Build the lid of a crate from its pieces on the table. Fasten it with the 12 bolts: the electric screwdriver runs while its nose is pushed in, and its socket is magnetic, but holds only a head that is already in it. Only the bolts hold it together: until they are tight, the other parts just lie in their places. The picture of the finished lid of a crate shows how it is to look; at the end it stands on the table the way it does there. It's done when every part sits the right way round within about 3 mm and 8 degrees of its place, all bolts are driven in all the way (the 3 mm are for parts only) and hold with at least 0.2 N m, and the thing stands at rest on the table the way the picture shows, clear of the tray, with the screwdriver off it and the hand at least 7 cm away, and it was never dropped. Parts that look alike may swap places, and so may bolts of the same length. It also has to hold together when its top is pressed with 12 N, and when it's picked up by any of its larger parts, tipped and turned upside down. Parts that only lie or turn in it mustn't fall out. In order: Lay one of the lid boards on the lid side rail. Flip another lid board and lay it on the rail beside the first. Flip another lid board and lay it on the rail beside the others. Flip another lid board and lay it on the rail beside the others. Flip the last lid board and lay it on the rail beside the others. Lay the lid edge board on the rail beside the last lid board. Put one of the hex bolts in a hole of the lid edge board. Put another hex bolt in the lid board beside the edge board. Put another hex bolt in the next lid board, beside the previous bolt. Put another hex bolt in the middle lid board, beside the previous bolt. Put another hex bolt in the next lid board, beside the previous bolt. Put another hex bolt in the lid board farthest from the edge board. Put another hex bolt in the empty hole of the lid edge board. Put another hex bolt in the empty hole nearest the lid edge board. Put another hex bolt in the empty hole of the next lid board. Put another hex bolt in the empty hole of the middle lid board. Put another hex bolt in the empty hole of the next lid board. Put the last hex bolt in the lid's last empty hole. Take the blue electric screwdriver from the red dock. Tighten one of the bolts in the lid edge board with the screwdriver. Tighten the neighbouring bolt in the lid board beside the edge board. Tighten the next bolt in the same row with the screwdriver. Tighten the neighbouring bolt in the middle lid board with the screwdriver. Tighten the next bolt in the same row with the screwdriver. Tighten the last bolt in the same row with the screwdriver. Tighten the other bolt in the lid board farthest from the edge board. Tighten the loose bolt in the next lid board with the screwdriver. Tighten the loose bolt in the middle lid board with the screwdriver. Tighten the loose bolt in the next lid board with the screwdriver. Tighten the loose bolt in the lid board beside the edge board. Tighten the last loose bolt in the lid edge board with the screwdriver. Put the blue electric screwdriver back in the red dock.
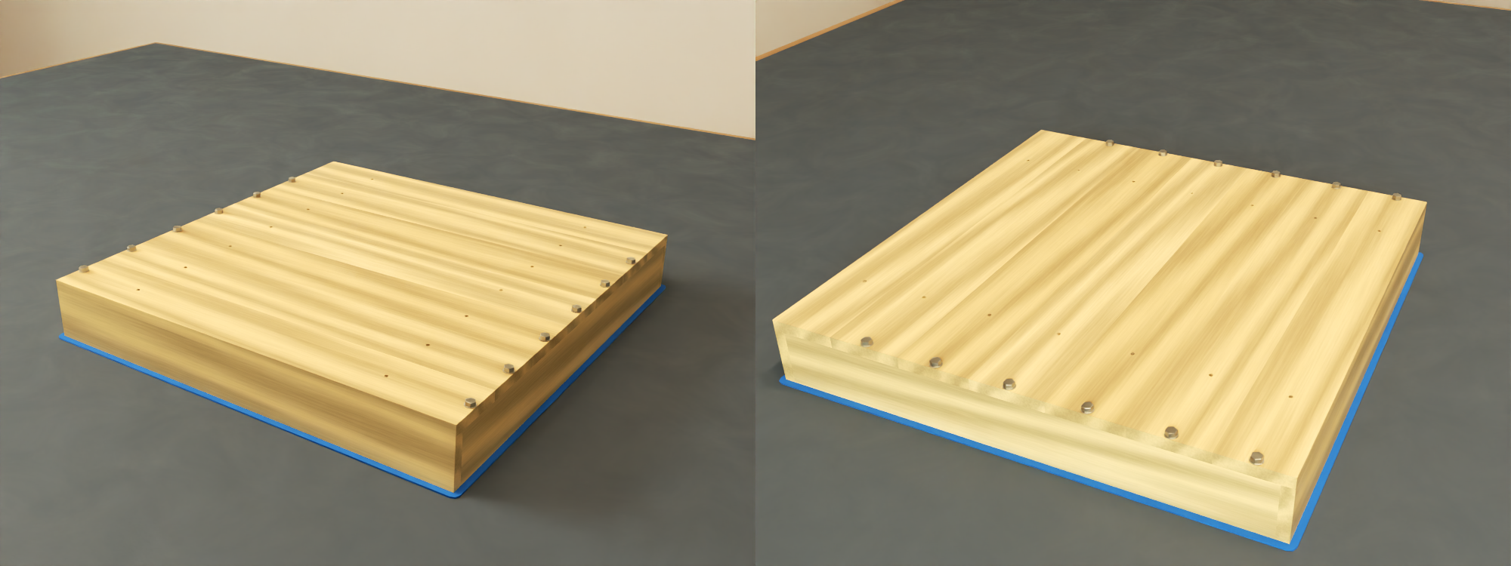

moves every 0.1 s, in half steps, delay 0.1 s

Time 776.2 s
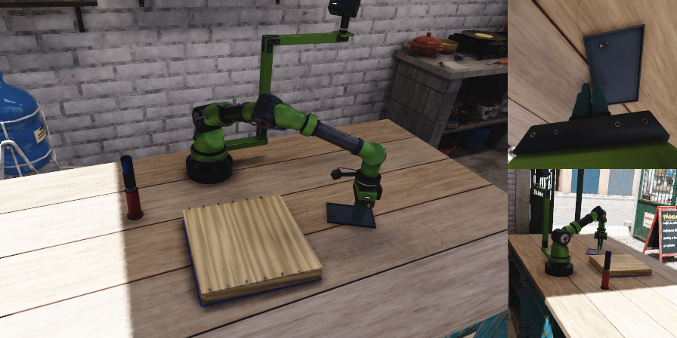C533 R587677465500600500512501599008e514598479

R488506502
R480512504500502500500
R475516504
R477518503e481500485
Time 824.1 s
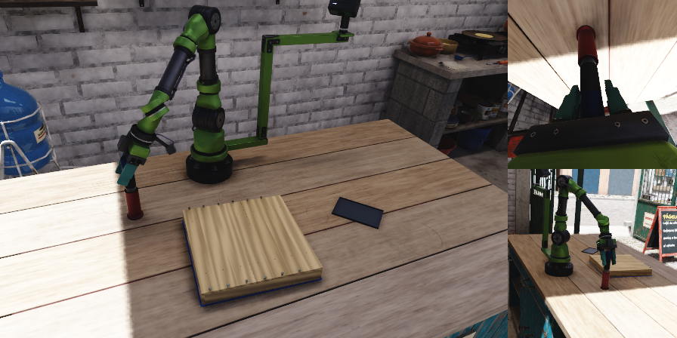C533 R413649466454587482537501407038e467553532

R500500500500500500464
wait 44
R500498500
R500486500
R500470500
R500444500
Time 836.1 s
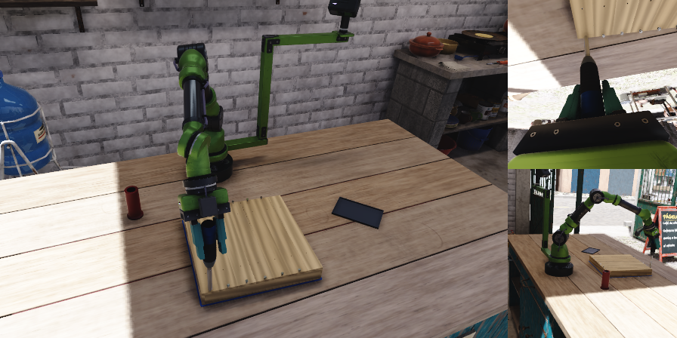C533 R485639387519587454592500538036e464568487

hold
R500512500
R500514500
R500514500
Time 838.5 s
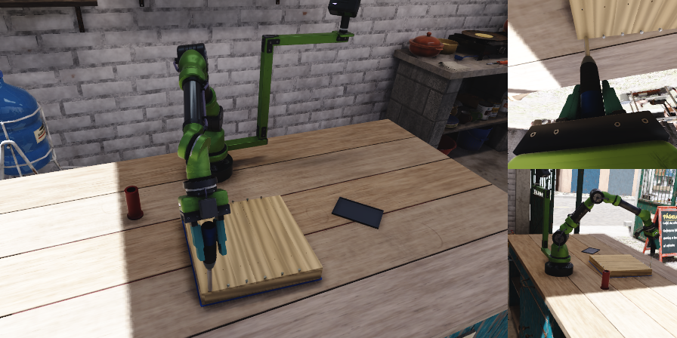C533 R485640387519587454592500538036e464568487

hold
hold
R500512500
hold
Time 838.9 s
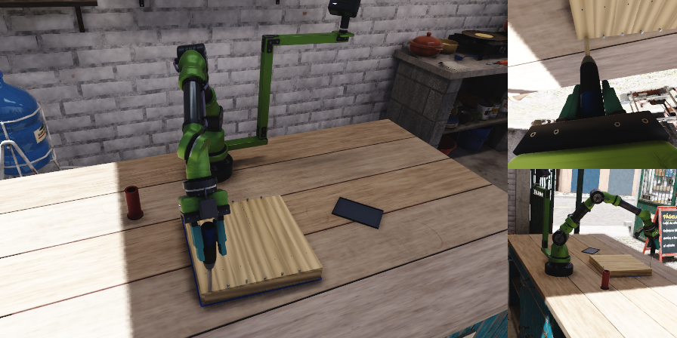C533 R485640387519587454592500538036e464568487

R500512500
hold
hold
R500512500
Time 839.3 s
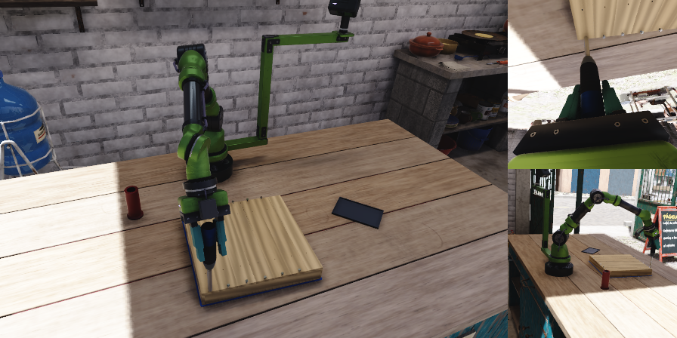C533 R485640386519587454592500538036e464568487

hold
hold
R501512502
hold
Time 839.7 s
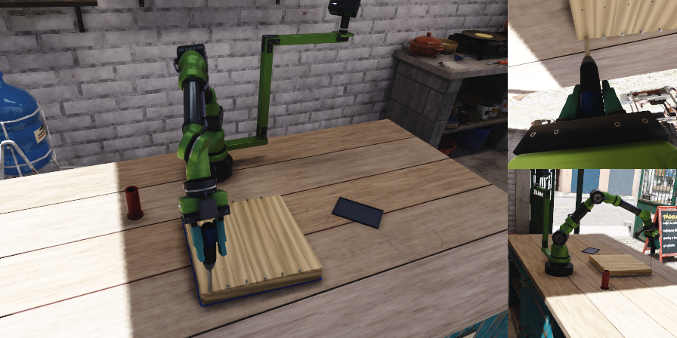C533 R485640387519587454592500538036e464568487

hold
R500512500
hold
hold
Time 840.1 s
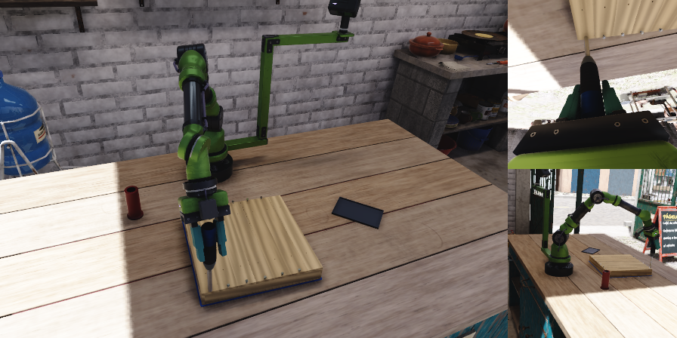C533 R485641387519587454592500538036e464568487

hold
hold
hold
hold
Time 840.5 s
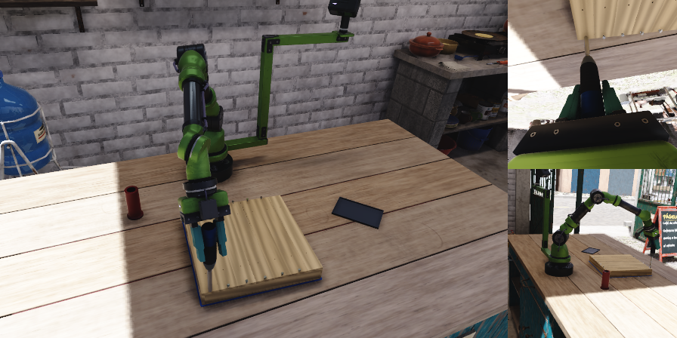C533 R485641387519587454592500539036e464568487

hold
hold
hold
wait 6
R500506500
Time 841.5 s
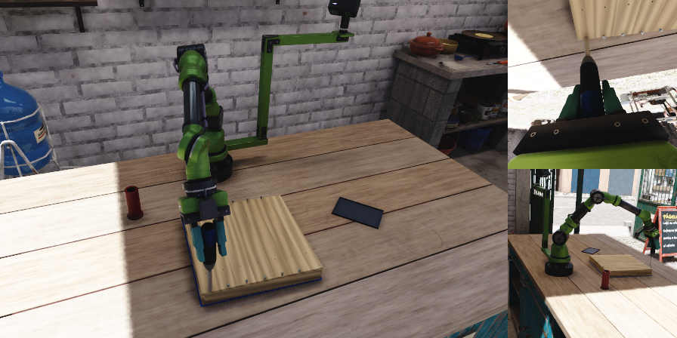C533 R485641386519587454592500538036e464568487

R500502500
R501494502
R501486502
R500484500
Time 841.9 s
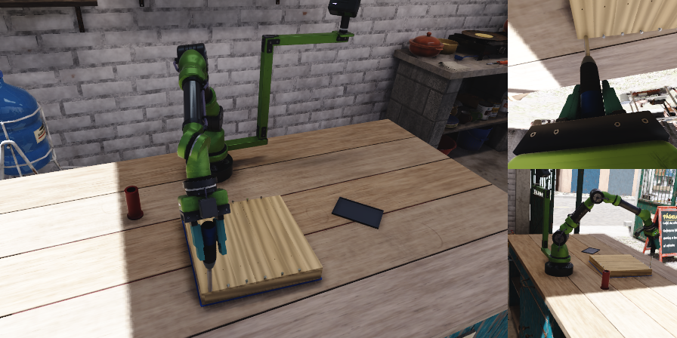C533 R485640387519586453592500538036e464568487

R502482499
R500490500
hold
hold
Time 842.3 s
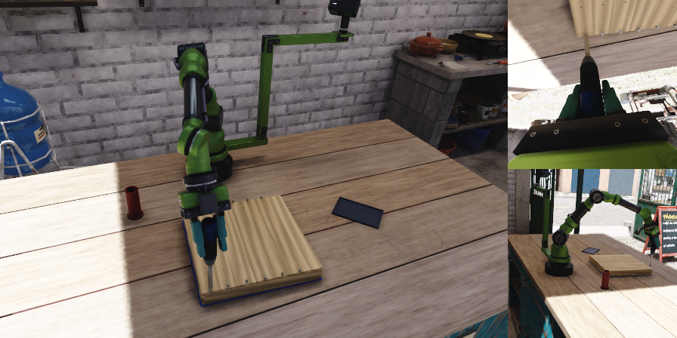C533 R485637386519587454592500538036e464568488

hold
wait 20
R505498502
R516496505
R530494509
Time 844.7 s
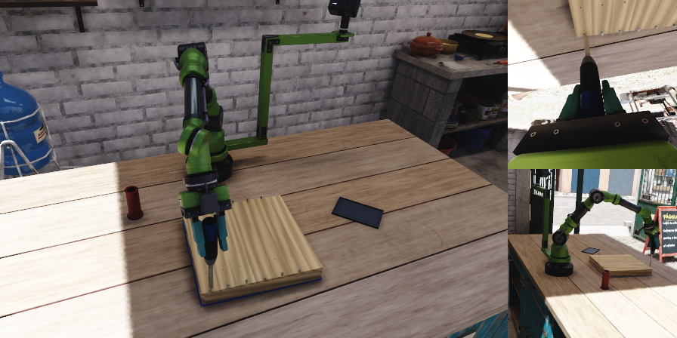C533 R486637387519587454592500538036e465568488

R542492514
R543492513
R530498509
R514506506
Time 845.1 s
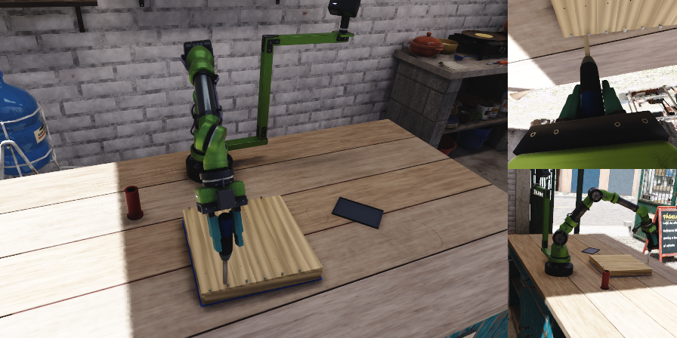C533 R494636389519587454592500538036e468566490

R504510503
R501510502
R500512500
R500512500
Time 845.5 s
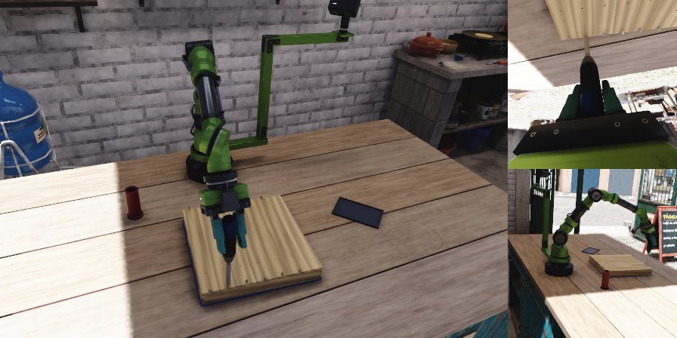C533 R495638390519586453592500538036e469566490

R500514500
R500514500
hold
hold
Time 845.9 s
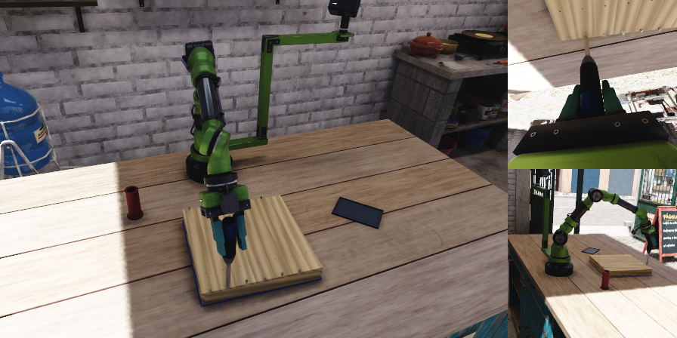C533 R495639390519587454592500538036e469567489

hold
hold
hold
R500512500
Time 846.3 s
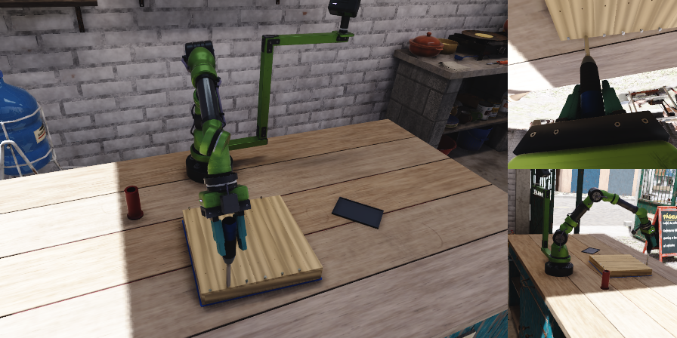C533 R495639390519587454592500538036e469567489

R500514500
R500514500
hold
hold
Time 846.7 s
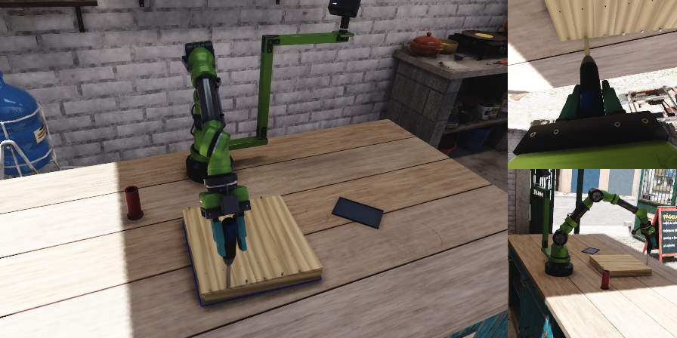C533 R495639390519587454592500538036e469567489

R500512500
hold
hold
R500512500
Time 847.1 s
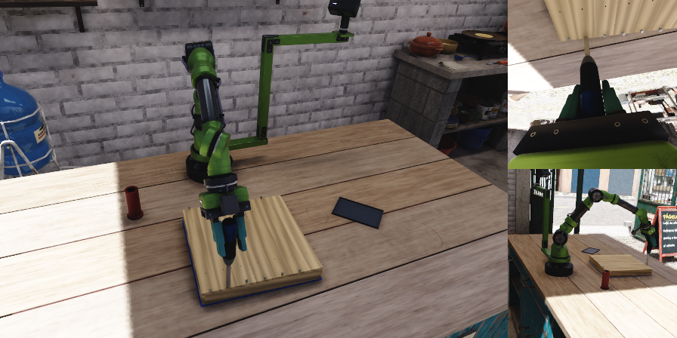C533 R495640390519587454592500538036e469567489

hold
R500512500
hold
hold
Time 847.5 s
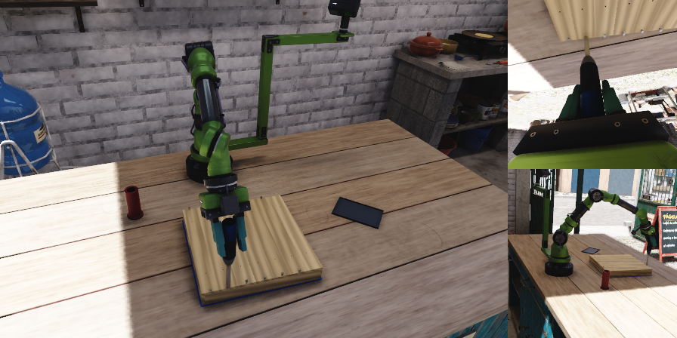C533 R495640390519587454592500538036e469567489

R500512500
hold
hold
hold
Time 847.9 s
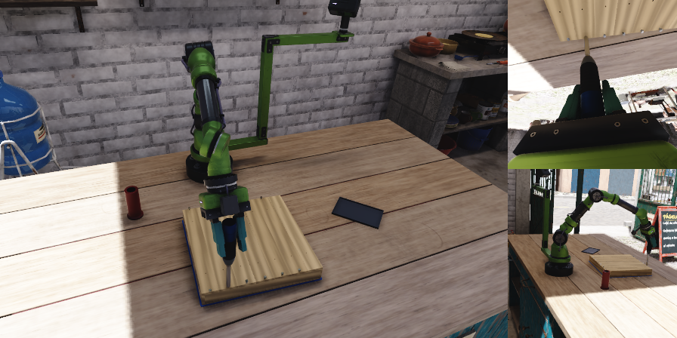C533 R495640390519587454592500538036e469567489

hold
R500512500
hold
hold
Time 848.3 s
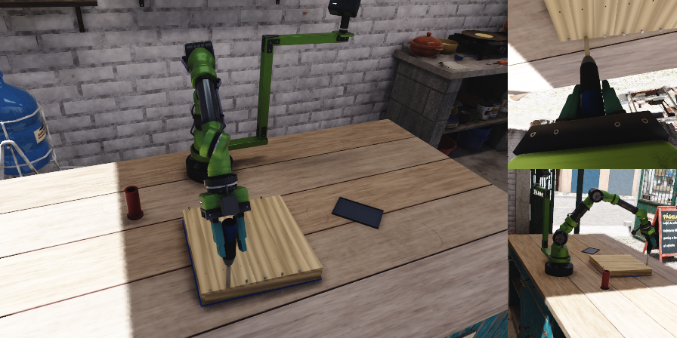C533 R495640390519587454592500538036e469567489

R500512500
hold
hold
hold
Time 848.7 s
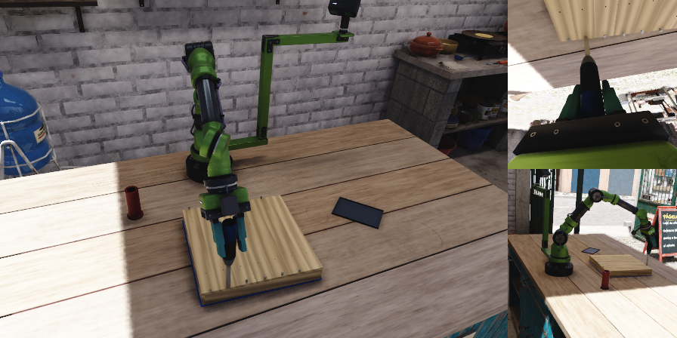C533 R495640390519587454592500538036e469567489

hold
R500512500
hold
hold
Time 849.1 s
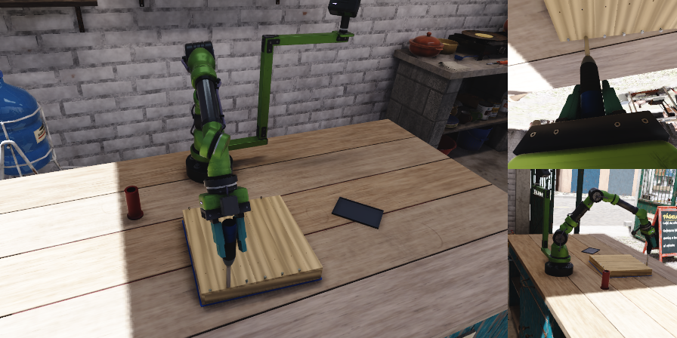C533 R495640390519587454592500538036e469567489

hold
R500512500
hold
hold
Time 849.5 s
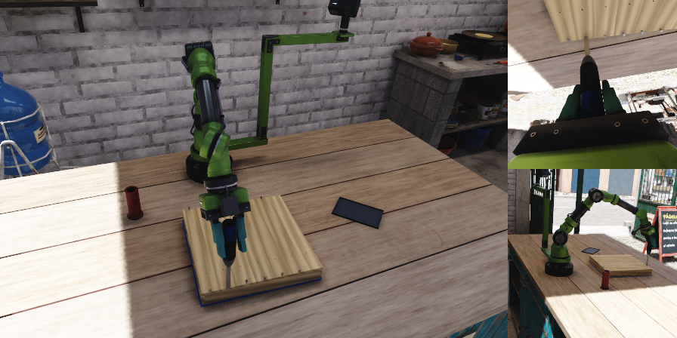C533 R495640390519587454592500538036e469567489

R500512500
hold
hold
hold
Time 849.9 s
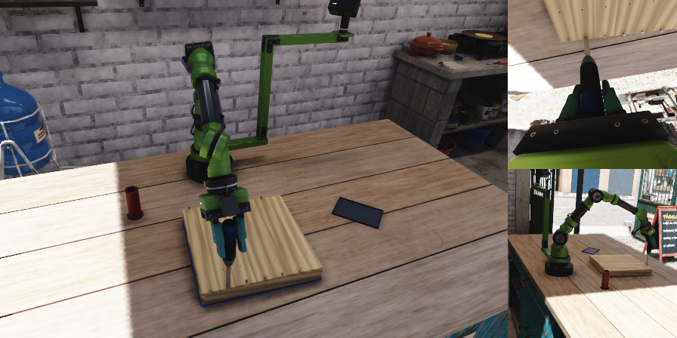C533 R495640390519587454592500538036e469567489

hold
hold
hold
hold
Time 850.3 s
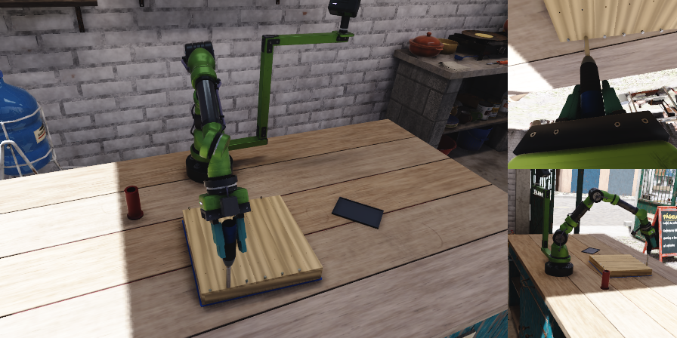C533 R495641390519587454592500538036e469567489

hold
hold
hold
hold
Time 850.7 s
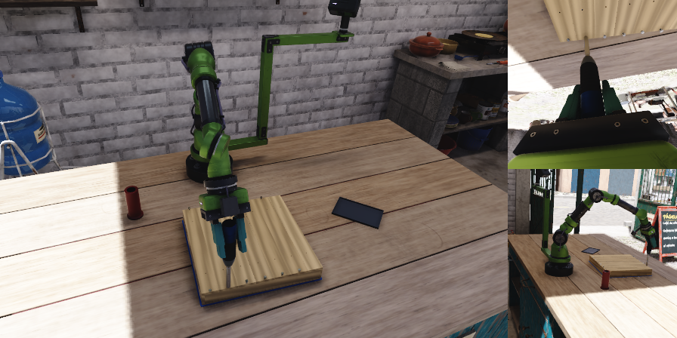C533 R495641390519587454592500538036e469567488

hold
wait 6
R500506500
R500502500
R501494502
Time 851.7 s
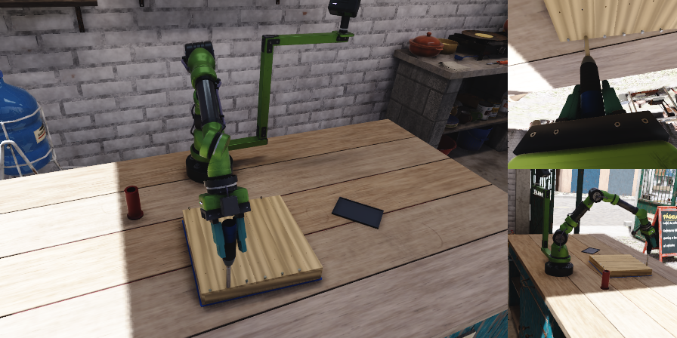C533 R495640390519587454592500538036e469567489

R501486502
R500484500
R500482500
hold
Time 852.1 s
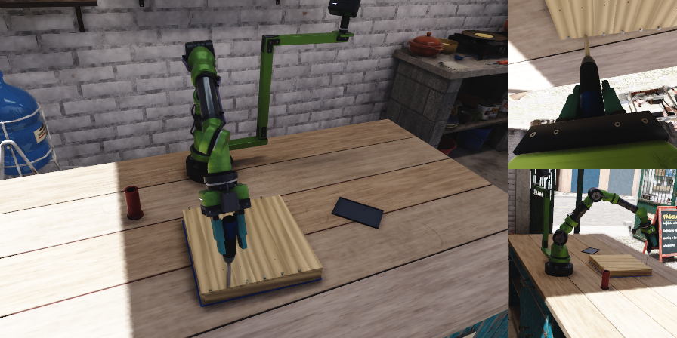C533 R495638390519587454592500538036e469566489

hold
hold
R500498500
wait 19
R511496503
R524494507
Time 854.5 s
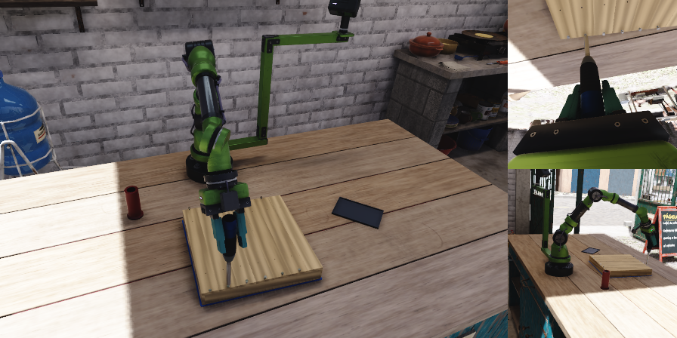C533 R496637390519587454593500538036e469566490

R539492513
R549490515
R542494514
R524502507
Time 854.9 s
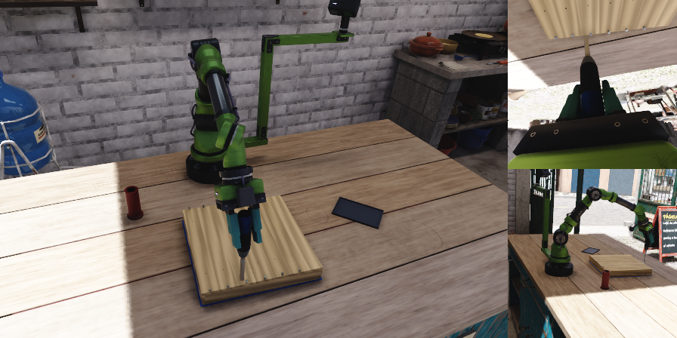C533 R505636392519587454592500538036e472565491

R508508502
R503512501
R499512503
R499512503
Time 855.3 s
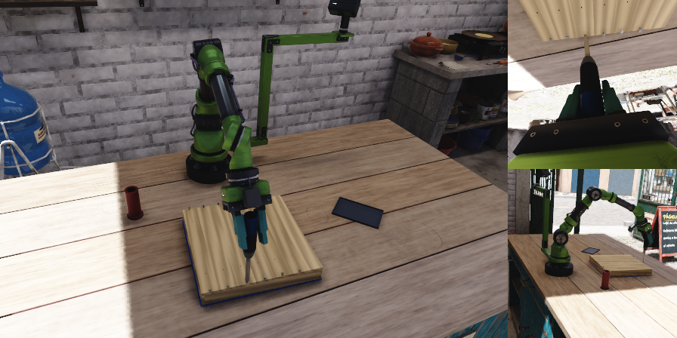C533 R506638393519587454592500538036e474566491

R500514500
R500516500
hold
hold
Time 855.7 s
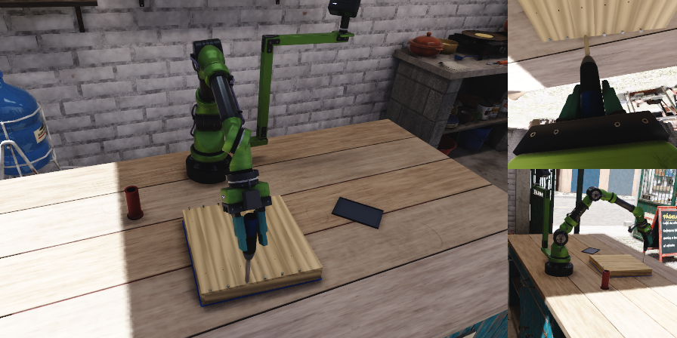C533 R506639393519586453592501538036e474566491

hold
hold
hold
hold
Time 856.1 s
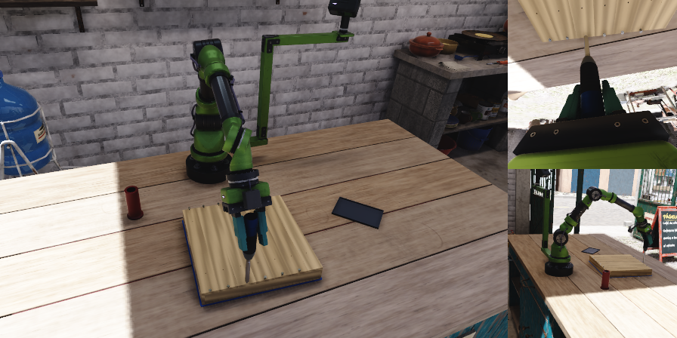C533 R506639393519586454592500538036e474566491

R500514500
R502514499
hold
R500512500
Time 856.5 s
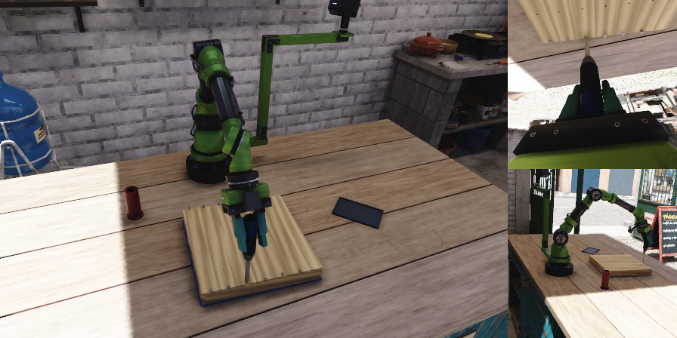C533 R506639393519587454592501538036e474566490

hold
R500512500
hold
hold
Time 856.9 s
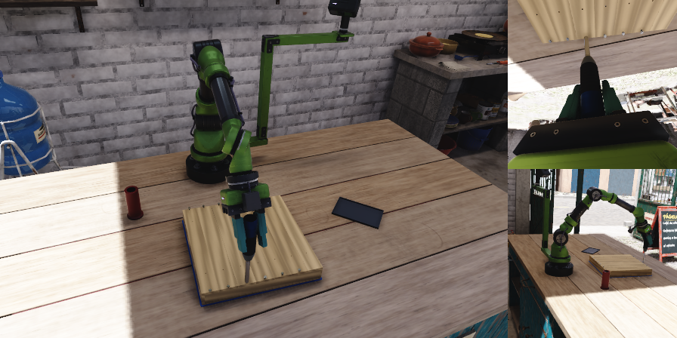C533 R506640393519587454592500538036e474566490

hold
R500512500
hold
hold
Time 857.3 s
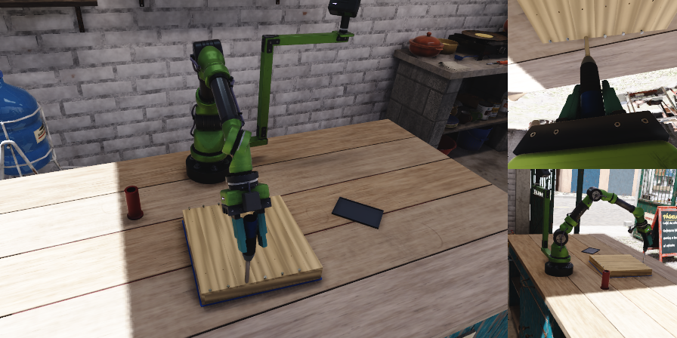C533 R506640393519587454592500538036e474566490

R501512502
hold
hold
hold
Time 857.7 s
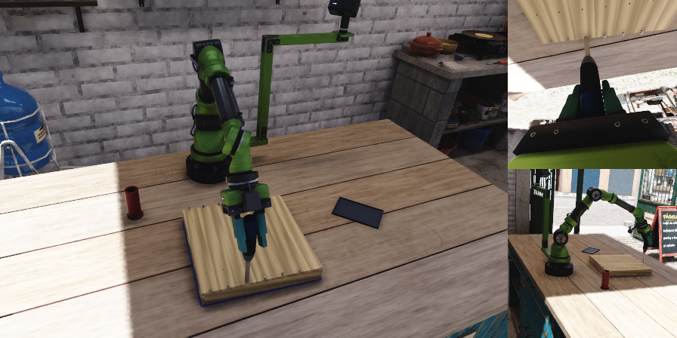C533 R506640393519587454592500538036e474566490

R502512499
hold
hold
R500512500
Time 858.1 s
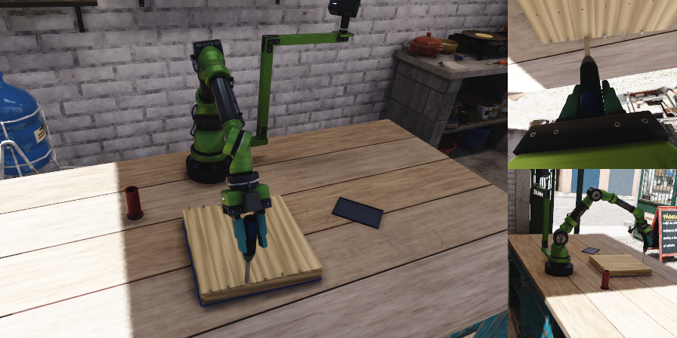C533 R506640393519587454592500538036e474566490

hold
hold
hold
hold
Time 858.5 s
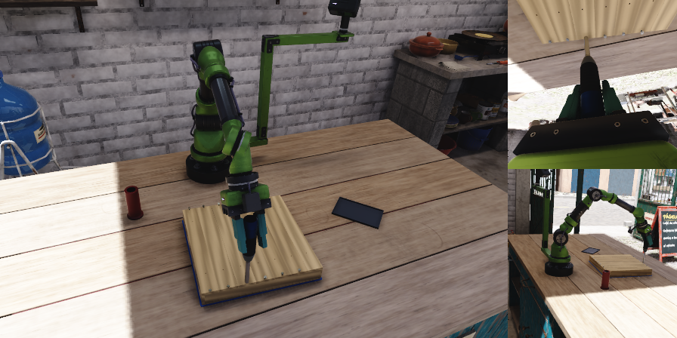C533 R506640393519587454592500538036e474566490

R500512500
hold
hold
R501512502
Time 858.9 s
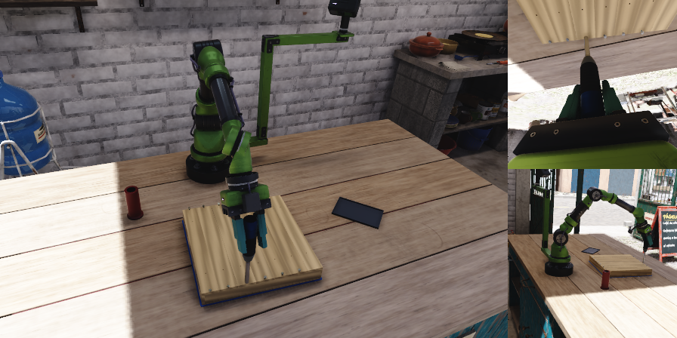C533 R506640393519587454592500538036e474566490

hold
hold
R500514500
hold
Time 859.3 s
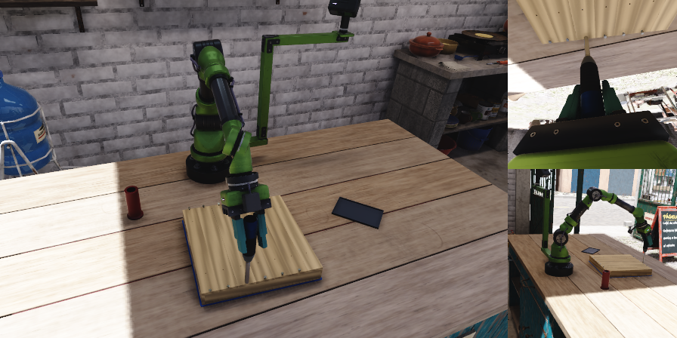C533 R506640393519587454592500538036e474566490

hold
hold
R503512501
hold
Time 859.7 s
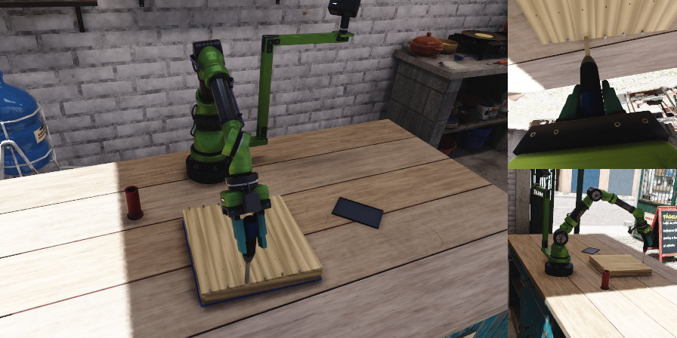C533 R506641393519587454592500538036e474566490

hold
hold
hold
hold
